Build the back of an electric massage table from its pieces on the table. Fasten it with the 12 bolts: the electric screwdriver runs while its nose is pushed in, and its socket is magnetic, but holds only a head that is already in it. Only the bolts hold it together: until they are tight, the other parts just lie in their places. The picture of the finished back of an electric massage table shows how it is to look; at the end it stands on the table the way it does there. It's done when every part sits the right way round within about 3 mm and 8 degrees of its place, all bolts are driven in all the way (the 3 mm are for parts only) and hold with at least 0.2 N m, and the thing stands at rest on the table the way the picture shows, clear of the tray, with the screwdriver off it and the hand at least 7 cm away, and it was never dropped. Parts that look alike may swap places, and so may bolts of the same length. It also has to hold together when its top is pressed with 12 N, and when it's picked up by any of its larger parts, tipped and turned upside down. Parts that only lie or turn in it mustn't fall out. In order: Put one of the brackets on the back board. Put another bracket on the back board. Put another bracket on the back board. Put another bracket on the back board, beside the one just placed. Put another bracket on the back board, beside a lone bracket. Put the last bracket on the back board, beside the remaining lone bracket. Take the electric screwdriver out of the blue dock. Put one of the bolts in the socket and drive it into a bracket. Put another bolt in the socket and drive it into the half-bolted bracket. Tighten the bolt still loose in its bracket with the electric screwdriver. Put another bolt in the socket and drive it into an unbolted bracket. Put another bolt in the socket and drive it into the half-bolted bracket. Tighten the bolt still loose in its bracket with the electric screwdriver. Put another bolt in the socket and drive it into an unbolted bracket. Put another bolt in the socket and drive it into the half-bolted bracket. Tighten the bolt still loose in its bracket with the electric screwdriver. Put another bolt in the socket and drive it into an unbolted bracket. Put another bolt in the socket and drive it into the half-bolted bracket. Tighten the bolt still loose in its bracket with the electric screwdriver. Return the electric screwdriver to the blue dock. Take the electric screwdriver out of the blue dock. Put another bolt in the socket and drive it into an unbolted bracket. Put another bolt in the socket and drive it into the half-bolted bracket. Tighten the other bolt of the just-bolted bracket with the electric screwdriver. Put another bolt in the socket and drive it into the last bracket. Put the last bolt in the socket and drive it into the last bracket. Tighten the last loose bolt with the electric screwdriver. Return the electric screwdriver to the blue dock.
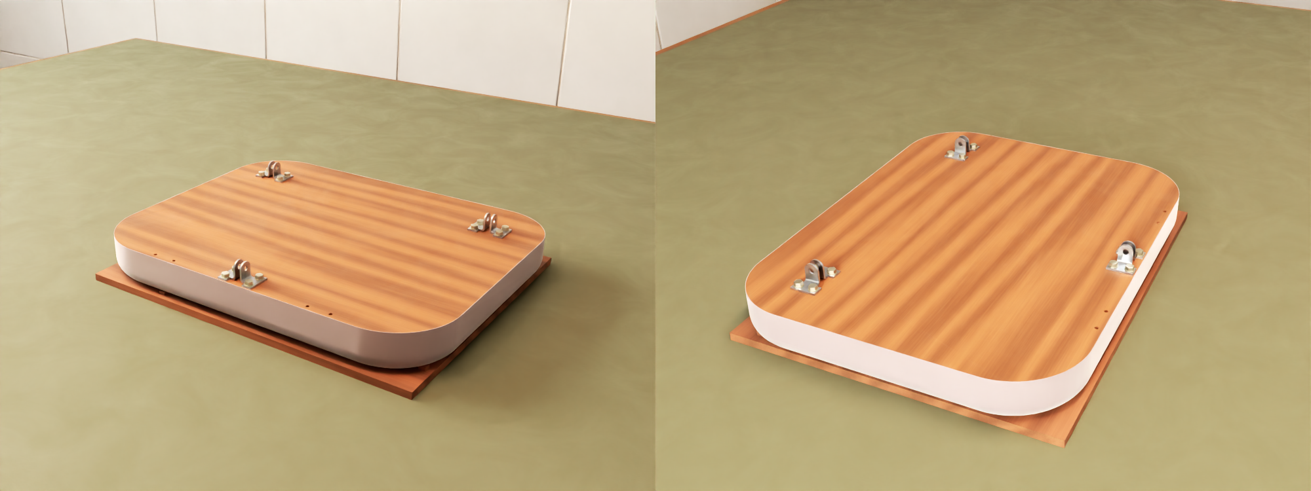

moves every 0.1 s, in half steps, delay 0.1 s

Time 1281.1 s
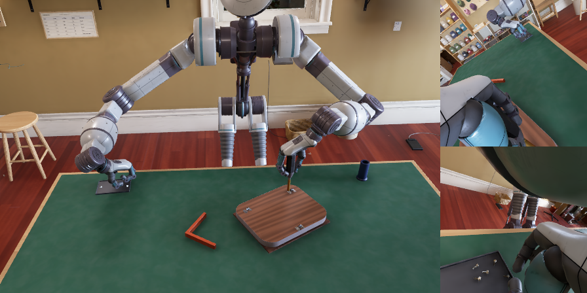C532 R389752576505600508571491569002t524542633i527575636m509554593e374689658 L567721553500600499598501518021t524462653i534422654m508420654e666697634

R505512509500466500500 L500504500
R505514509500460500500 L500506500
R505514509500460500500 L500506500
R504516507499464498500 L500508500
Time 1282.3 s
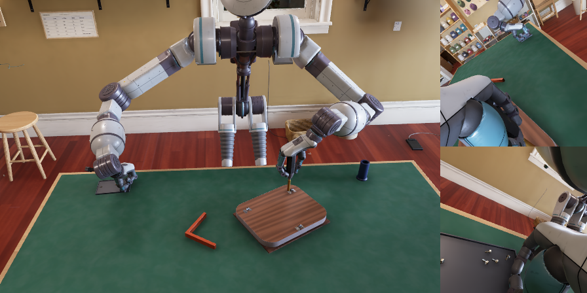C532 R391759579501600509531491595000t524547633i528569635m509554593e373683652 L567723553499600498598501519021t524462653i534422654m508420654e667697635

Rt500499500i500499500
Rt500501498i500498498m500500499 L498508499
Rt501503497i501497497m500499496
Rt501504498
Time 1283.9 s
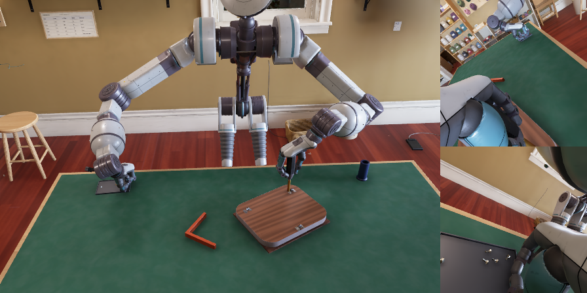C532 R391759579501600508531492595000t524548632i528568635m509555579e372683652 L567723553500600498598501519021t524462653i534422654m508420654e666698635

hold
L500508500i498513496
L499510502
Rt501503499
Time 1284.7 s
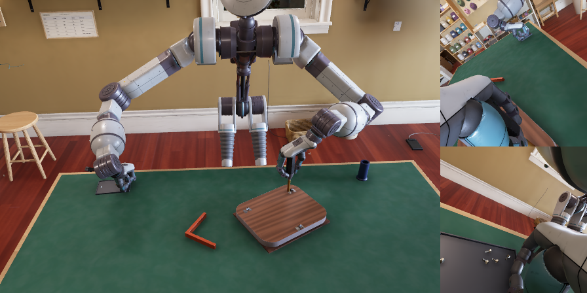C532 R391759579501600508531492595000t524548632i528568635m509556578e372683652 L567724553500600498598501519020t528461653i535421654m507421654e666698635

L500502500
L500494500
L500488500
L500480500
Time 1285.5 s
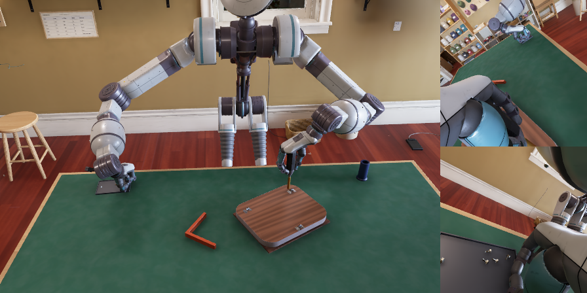C532 R391759579501600508531492595000t524548632i528568635m509556578e372682652 L567718554500600499598501518020t527462653i535421654m508420654e667696633

L499486498
L500492500
hold
hold
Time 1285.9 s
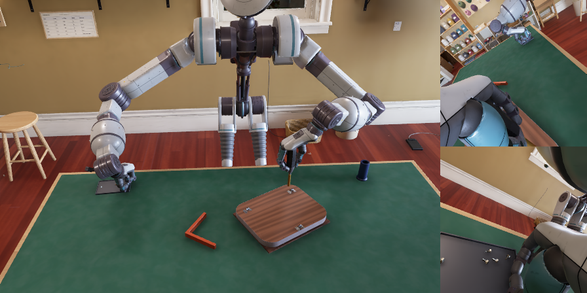C532 R391759579501600508531492595000t525548632i528568635m509556578e372682652 L567715553500600499598501518020t527462653i535421654m508420654e667695632

hold
hold
Re496490495 Le494506500
hold
hold
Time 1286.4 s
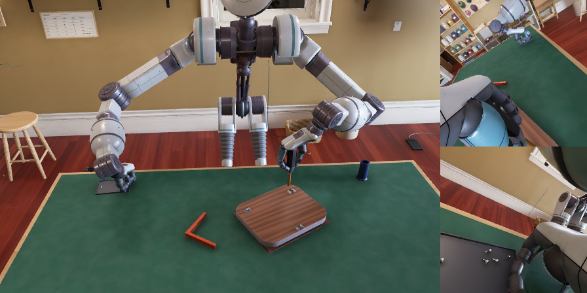C532 R391759579501600508531492595000t524548632i528568635m509556578e372681652 L567715553500600499598501518020t527462653i535421654m508420654e666696632

hold
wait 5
Rt501503500
hold
hold
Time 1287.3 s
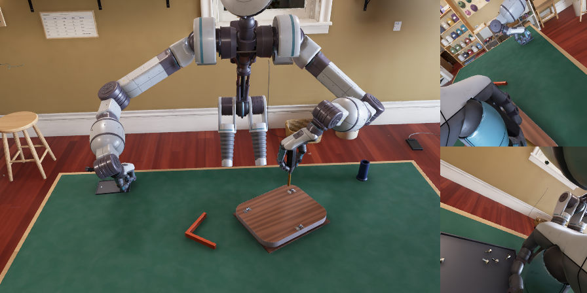C532 R391759579501600508531492595000t525548633i528568635m509556578e372681652 L567715553500600499598500518020t527462653i535421654m508420654e666696632

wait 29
R500502500 L499498498
R500498500 L503502495
R500490500500502500500 L504508493
R502482499497508505500 L508514490
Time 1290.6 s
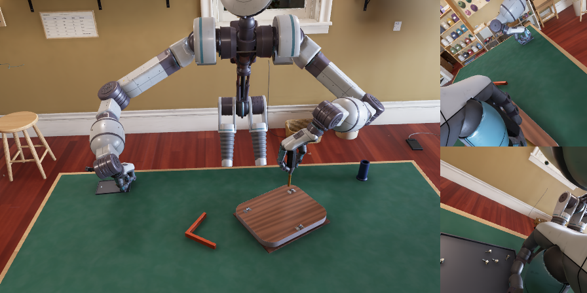C532 R391758579501600508531492595000t525548633i528568635m509556578e372681652 L567716552500600499598501518020t527462653i535421654m508420654e666696632

R504476499494518510500 L508516490
R508478498491526513500 L506516492
R509484495488532516500 L503514497
R511488495488534516500 L501510498
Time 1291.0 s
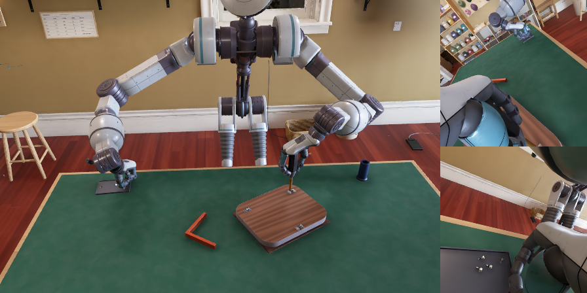C532 R391754578494600504544499590000t525548633i528568635m509556578e370678654 L569719551500600499598501518020t527462653i535421654m508420654e666697633

R511490493490536515500 L500506500
R512492492490536515500 L500504500
R514494492489536513500 L500504500
R514494490489536511500 L500502500
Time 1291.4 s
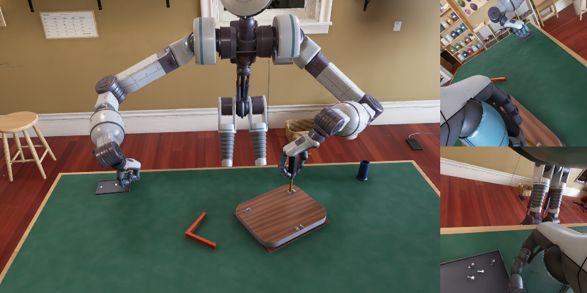C532 R393753576483598499564512576000t525548633i528568635m509556578e368676658 L569721551500600499598501518020t527462653i535421654m508420654e666697633

R512496491489538511500 L500504500
R512498491491538511500 L500506500
R512498491490538509500 L500508500
R513498488489538507500 L501508502
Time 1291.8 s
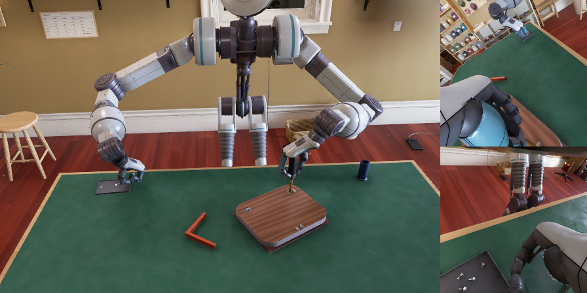C532 R396752574474596499580523555000t525548633i528568635m509556578e366674661 L569722551500600499598501519020t527462653i535421654m508420654e666698634

R511498489489538505500 L501508502
R513500488491538505500 L500508500
R511500489491538505500
R511500487490538503500
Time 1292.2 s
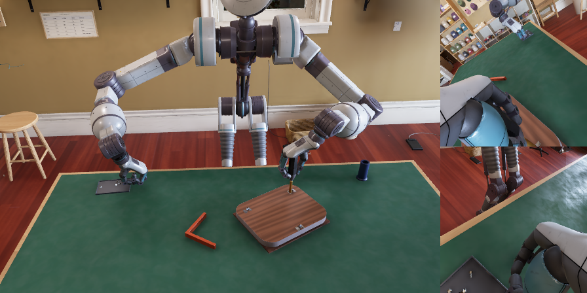C532 R398751572469595500591530529000t525548633i528568635m509556578e365672664 L569723551500600498598501519020t527462653i535421654m508420654e666698634

R511498487490538503500 L501506502
R511502489490540501500 L501508502
R511502489489540499500
R511502489491538498500
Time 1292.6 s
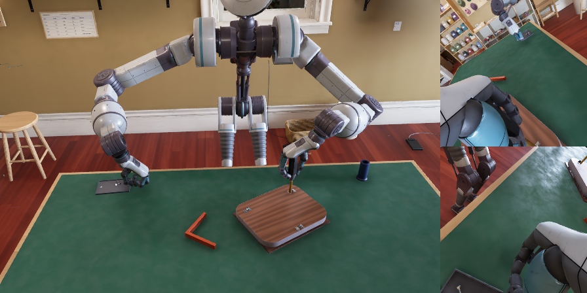C532 R400752570467594504594533501000t525548633i528568635m509556578e364671667 L569723551500600498598501519020t527462653i535421654m508420654e666698634

R509500487491538498500
R509502487491540496500 L500508500
R509502489490540494500
R509504489490538492500 L500506500
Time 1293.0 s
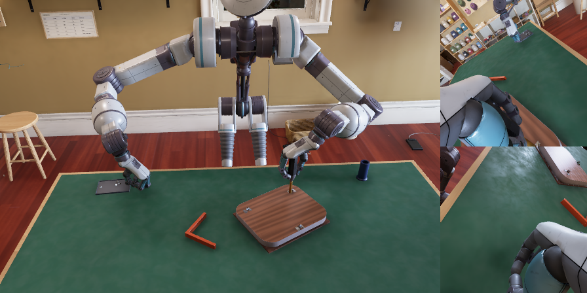C532 R403752567471595508590530469000t525548633i528568635m509556578e363668672 L569723551500600499598501519020t529461653i535421654m507421654e666698634

R509504489490538492500
R509504489490538492500 L500508500
R508504490490538492500 L501508502
R508506490489538491500 Lm501510496
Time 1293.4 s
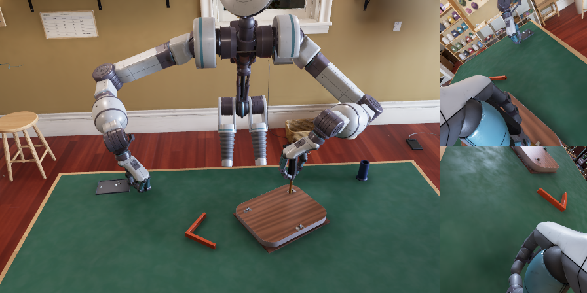C532 R405753565478597508580523444000t525548633i528568635m509556578e362666676 L569723550500600499598501519019t531461652i535420654m507422654e665698634

R508508490489536489500
R508508492490536486500
R504510493490536486500 L500508500
R504512493489536484500
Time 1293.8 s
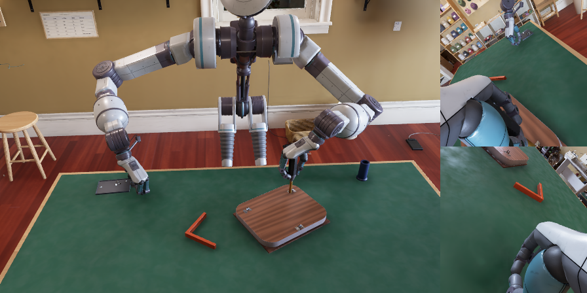C532 R407754563489599506563512424000t525548633i528568635m509556578e361664680 L569723551500600498598501519020t529461653i535421654m508421654e666698634

R503514495488536485500t500502499 L501510502
R503516497488534485500
R501518498490528486500
R501518498493520489500 L500508500
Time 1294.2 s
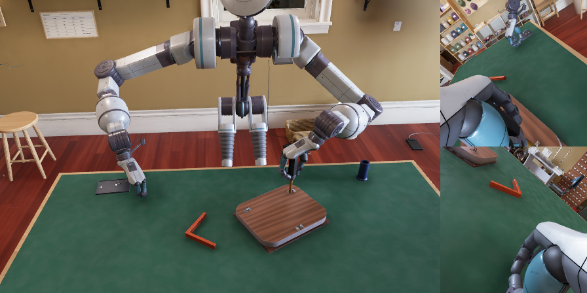C532 R408757562501600500544500410000t525548633i528568635m509556578e362667687 L569724551499600498598501519020t528461653i535421654m508421654e666698634

R499516498495514495500t500502500i500497498
Rt500501500i500499500 L500504500
R502504499t500499500i500501500 L500498500
R502500499500500500500 L500490500
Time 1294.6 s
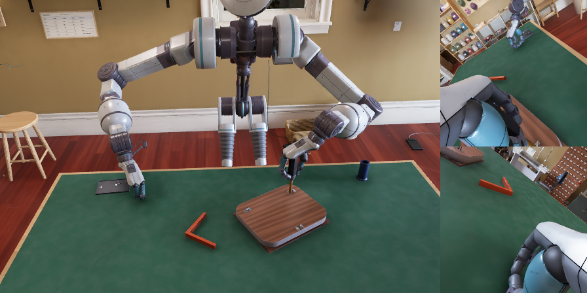C532 R408759562503600498538497408000t525548633i528568636m509556578e363671689 L569723551500600498598501519020t528461653i535421654m508421654e666698634

R500498500501502498500t500498500i500502500 L500484500
R496492501503504495500t500498500i500502500 L500474500
R494486502504506493500t500495500i499506500m500499505 L501464502
R490482503508510490500m500500507 L501468502
